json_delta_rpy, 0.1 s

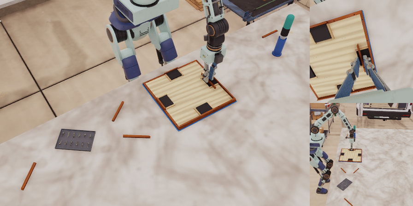R 503 43 46, 0 0 -100, 6 100 0, 16. Base. Camera 1209 -714 1099, -53 34 -78, 56 83 -1

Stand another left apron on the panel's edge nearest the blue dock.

{"arm": {"position": {"x": -0.7, "y": 0.0, "z": -2.1}, "grip": 0.09}}
